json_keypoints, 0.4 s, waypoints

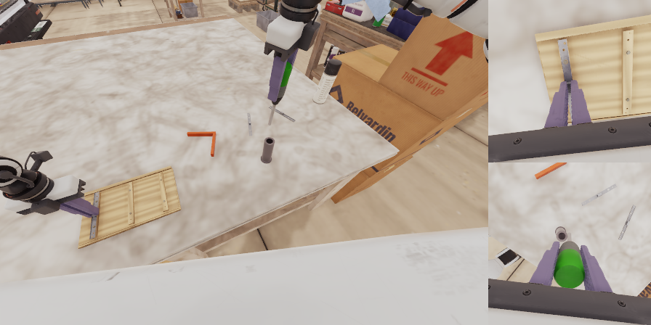R 539 -140 308, 15 1 -99, 75 -65 10, 38. L 360 468 34, 0 1 -100, 29 -96 -1, 7. Base. Camera 141 -8 560, 56 -6 -82, -11 -99 0
{"right": {"points": [520.8, -141.4, 426.8, 516.8, -121.3, 305.0, 560.3, -158.7, 311.1]}, "left": {"points": [359.3, 466.5, 154.0, 363.4, 454.9, 33.9, 355.7, 480.5, 34.1]}, "base": [0.0, 0.0, 0.000]}

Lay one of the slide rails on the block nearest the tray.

{"right": {"points": [520.8, -141.2, 427.8, 520.4, -124.3, 306.6, 556.6, -155.3, 311.6]}, "left": {"points": [361.5, 470.4, 151.9, 364.5, 461.1, 31.8, 358.7, 480.4, 31.9]}, "base": [0.0, -0.2, -0.001]}
